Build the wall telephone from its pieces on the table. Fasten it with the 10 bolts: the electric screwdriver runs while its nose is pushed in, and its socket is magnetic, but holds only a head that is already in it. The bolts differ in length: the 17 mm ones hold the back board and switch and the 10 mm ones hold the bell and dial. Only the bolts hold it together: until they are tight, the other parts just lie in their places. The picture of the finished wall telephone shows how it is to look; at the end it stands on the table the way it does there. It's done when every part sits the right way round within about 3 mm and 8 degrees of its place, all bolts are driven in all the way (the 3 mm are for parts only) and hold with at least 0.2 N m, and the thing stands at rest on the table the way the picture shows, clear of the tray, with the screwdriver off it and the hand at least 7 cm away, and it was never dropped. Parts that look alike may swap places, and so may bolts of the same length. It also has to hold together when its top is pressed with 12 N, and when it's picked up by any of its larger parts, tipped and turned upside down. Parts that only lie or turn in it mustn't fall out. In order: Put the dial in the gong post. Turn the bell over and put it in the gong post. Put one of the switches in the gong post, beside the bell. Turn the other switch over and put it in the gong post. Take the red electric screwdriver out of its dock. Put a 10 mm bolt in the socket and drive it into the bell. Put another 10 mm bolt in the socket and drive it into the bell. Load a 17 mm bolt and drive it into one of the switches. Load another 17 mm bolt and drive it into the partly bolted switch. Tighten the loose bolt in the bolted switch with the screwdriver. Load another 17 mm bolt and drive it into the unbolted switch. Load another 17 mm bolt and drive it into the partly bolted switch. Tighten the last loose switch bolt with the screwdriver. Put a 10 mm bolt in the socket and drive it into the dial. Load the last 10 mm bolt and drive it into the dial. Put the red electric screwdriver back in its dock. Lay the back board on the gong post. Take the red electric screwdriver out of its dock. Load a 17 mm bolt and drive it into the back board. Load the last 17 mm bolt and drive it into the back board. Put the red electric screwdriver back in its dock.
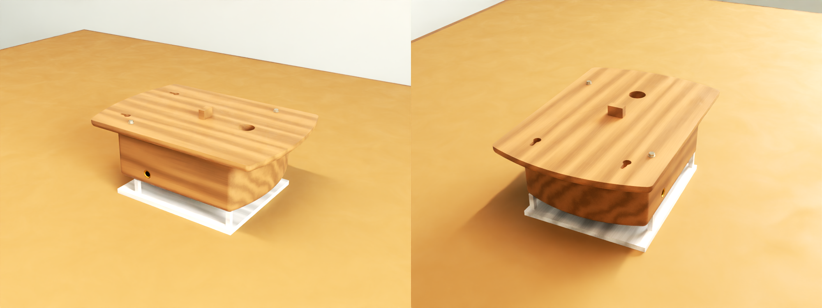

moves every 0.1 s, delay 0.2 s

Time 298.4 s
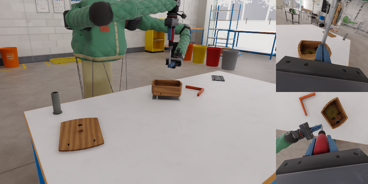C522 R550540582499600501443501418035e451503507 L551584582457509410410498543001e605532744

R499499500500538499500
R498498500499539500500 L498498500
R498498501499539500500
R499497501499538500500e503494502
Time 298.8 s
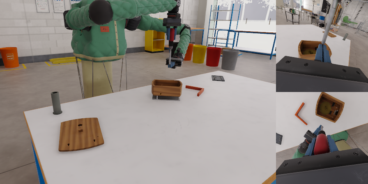C522 R550540582500600501408501462035e451501507 L551584581457509410410498543002e605532744

R499497500500535500500
R499497500500529500500
R498497500499513500500
R498497501499498500500
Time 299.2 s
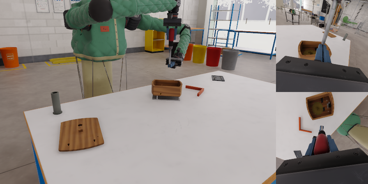C522 R551540583501600501401500516035e451498507 L551584581457509410410498543002e605532744

R498497501500494500500
hold
R498497500
hold
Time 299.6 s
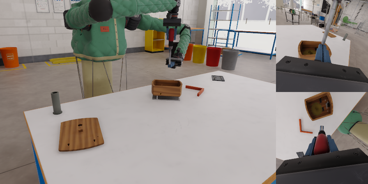C522 R551540583501600500402501518035e451498507 L551584581457509410410498543001e605532744

hold
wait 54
L498499501500500500514
hold
hold
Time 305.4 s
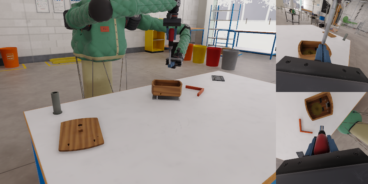C522 R551540583501600501402501517035e450498507 L551584581457509410410498543001e605532744

L498499500
hold
hold
hold
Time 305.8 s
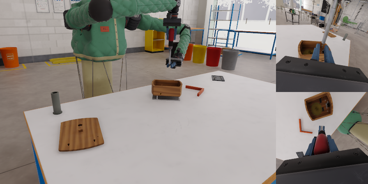C522 R551540583500600501402500517035e451498507 L551584581457509410410498543015e605532744

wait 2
L500500503
L504501508500499500495
R498495500 L511503514500497502500
R497493498 L517505519500494504500
R495495490 L525506521501490505500
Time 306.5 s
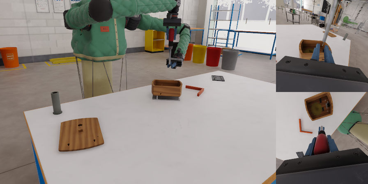C522 R551540583500600501402500517035e451498507 L553585584458509410409498542011e605531745

R492499481 L533506522501487507500
R488506469 L537506523501483508500
R485514462 L537506521501481507500
R484519457 L538507521503480506500
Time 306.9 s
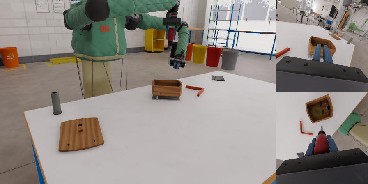C522 R549540577501600501402500517035e447498505 L566588594473506404404488526010e601526754

R484522455 L541508523504478505500
R485523460 L541508524505477503500
R487523469 L540508524507477502500
R491524478 L539509525509477501500
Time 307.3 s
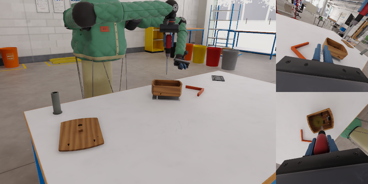C522 R543549557501600501402500517035e434504498 L584592604503510401402479495010e598517762

R493526486 L540509526511477500500
R495525492 L540509527513478500500
R496524495 L540510527515479500500
R497519497 L538510527516480501500
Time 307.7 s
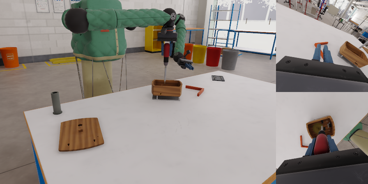C522 R540561549500600501402500517035e426511495 L602596615536524410411482459010e595510766

R497515498 L537509528518481502500
R497508500e503504501 L535509527519483503500
R498503500 L536509528520484504500
R499499500 L536509529521486506500
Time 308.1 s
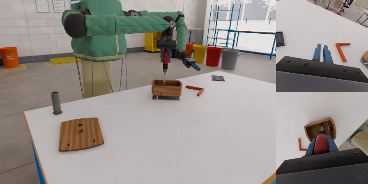C522 R539570547500600501402500517035e424516495 L619601627558545432427493432010e594505768

L535509529521487508500
L534509528520488511500
L532509527519489514500
L531509527518491517500
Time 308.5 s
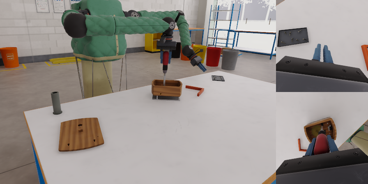C522 R539571547500600501402500517035e424516494 L635607640563568463442510419010e593502768

L529508527516492519500
L530508528514492522500
L528509527511493525500
L525510524506495526500
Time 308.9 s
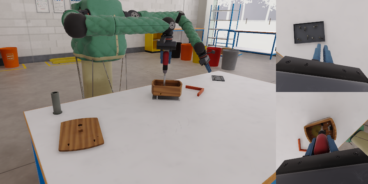C522 R539571547500600501402500517035e424516494 L650612652545589491450517415010e594504767

L522511520502496524500
L515512515500496518500
L508513510500497512500
L504510505500499506500
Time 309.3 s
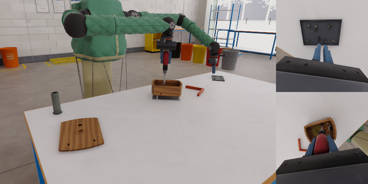C522 R539571547500600501402500517035e424516494 L661618662510599499452504412010e597509764

L501507501
L499503501
hold
R498498501
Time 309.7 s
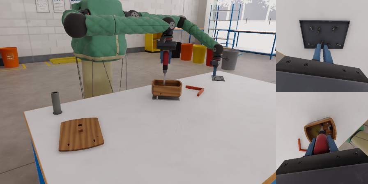C522 R539571547500600501402500517035e424516494 L663623664502600499453500412010e598514761

hold
hold
hold
hold
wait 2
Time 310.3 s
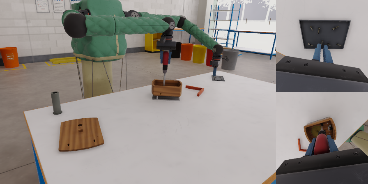C522 R539571547500600501402500517035e424516494 L663623664502600499453500412010e598514761

hold
hold
hold
hold
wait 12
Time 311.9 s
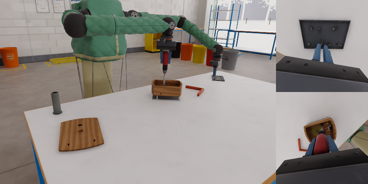C522 R539571547500600501402500517035e424516494 L663623664502600499453500412010e598514761

hold
hold
hold
hold
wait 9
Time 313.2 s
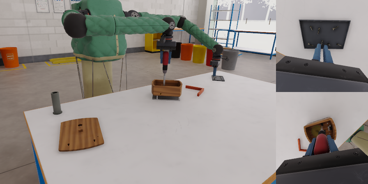C522 R539571547500600501402500517035e424516494 L663623664502600499453500412010e598514761

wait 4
L499498501500499500504
R499498500 L500499501500498500500
R499499500 L500500500500497500500
R499501501 L499502500500494500500
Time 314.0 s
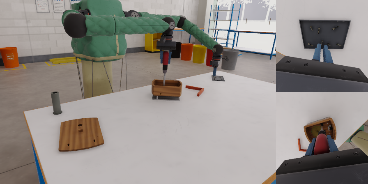C522 R539571547500600501402500517035e424516494 L663623664502600499454500411010e598514761

R499502501 L498503501500493500500
R498501501 L498504501500493500500
R498499500 L499504501500494500500
L499504500
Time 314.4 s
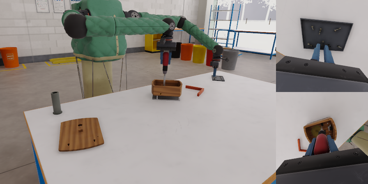C522 R539573547500600501402500517035e424517494 L663624665502600500461500408014e598515761

R499498500 L499503500
L499502501
L499501501
hold
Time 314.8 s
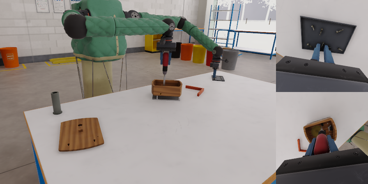C522 R539573547500600501402500517035e424517494 L663627664501600500466500406014e599516760

hold
hold
hold
hold
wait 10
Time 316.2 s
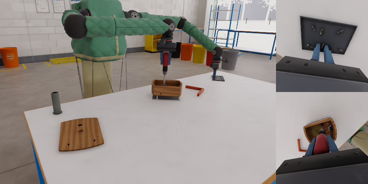C522 R539573547500600501402500517035e424517494 L663627665502600500466500406014e599516760

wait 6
R498498501 L498499500500500500486
R498500501
R499501500
R499502500 L499499501
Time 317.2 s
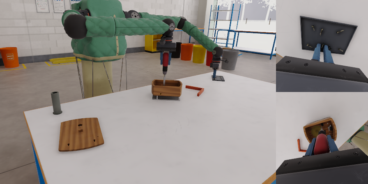C522 R539573547500600501402500517035e424517494 L663627665501600500466500406003e599516760

R498502501
R498501501
hold
hold
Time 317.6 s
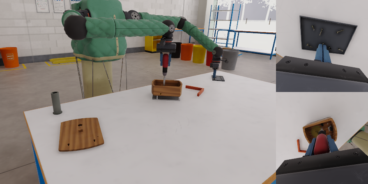C522 R539575547501600501402500517035e424518495 L663627665501600500466500406002e599516760

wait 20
R498497500
R499496500
hold
R499498501
R498499501
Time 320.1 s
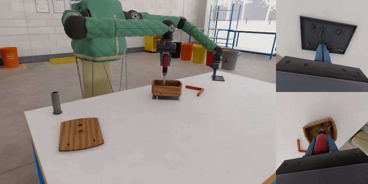C522 R539575547500600501402500517035e424518495 L663627665501600500466500406002e599516760

hold
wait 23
R499497500
R499496500
hold
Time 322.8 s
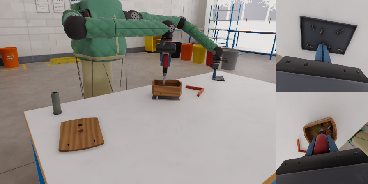C522 R539575547501600501402501517035e424518495 L663627665501600500466500406002e599516760

hold
R498499501
hold
R499499500
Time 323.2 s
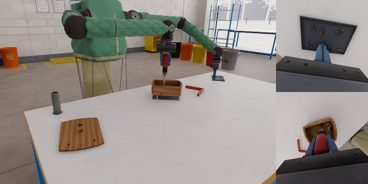C522 R539575547500600501402500517035e424518495 L663627665501600500466500406002e599516760

hold
hold
hold
hold
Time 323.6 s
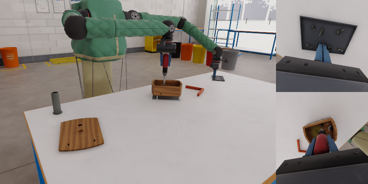C522 R539575547500600501402500517035e424518495 L663627665501600500466500406002e599516760

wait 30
L499498501
R498499501 L499495501
R498500501 L499490500
R498501500 L496482497499501499500
R498503500 L491476493498503498500
L482476485495505497500
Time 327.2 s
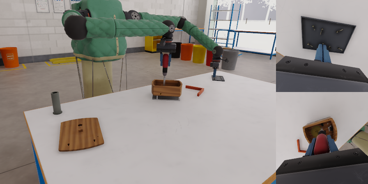C522 R539575547500600500402500517035e424518495 L663625664501600500466500406002e599516761

L474480477493508496500
R499502500 L467485470491511495500
L463489466489512494500
L461491464489513493500
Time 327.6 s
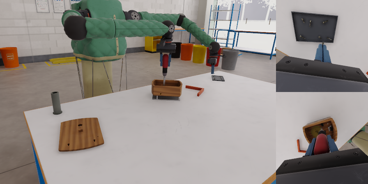C522 R539576547501600501402501517035e424519495 L654616656507599491456495410002e597510763

L459491463489513493500
L458490462488513494500
R499502501 L459490463488513494500
L459490464488513494500
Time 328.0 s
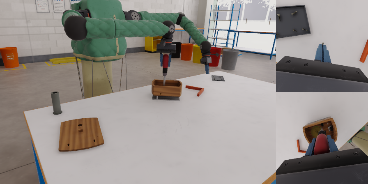C522 R539576547500600501402500517035e424519495 L637613640514595473439487422002e596507765

L458490463488513494500
L458490464489513493500
L459491465489513493500
L458490464488513493500
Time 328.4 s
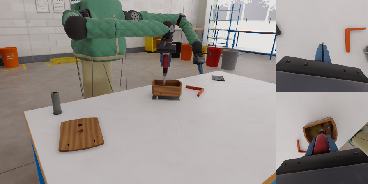C522 R539576547500600500402500517035e424519495 L620609623515588455423482439002e597509764

L457490463488513494500
L457490463489513494500e508526483
L457490464489513493500
R498502500 L457490465489513493500
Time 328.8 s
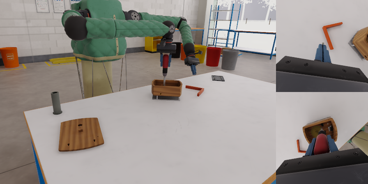C522 R539576547500600501402500517035e424519495 L601605606513577438411482459002e599517760

L456491465489514494500e508533478
L456489465488514494500
R499502501 L456487464488514493500
L456488465489513493500
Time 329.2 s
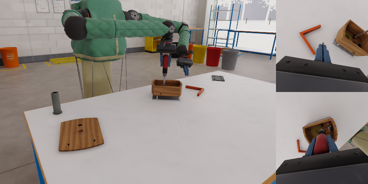C522 R539576547500600501402500517035e424519495 L584602591507565424403487480002e602528752

L458491466489512494500
L464495470490511495500
L471500476492509495500
L479506484494506497500
